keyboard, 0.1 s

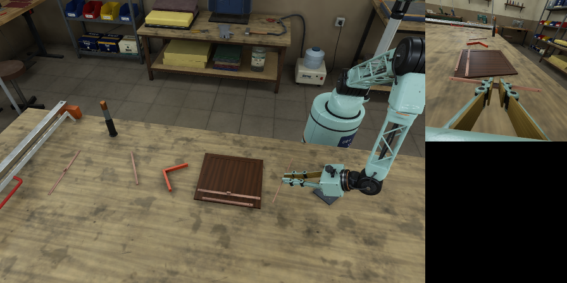R 350 1048 817, -78 48 41, 47 0 88, 16. Base. Camera 1120, 0 70 71, 100 0 0

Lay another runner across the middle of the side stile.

> a9 r6 w1 k2 e3 l3 x16
